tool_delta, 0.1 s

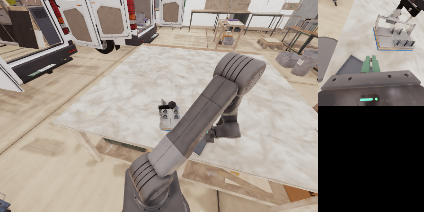R 223 663 447, -66 65 37, 12 -39 91, 6. Base. Camera 735, 0 68 73, 100 0 0

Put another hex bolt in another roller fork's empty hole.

R507519500502503474499 B500500500
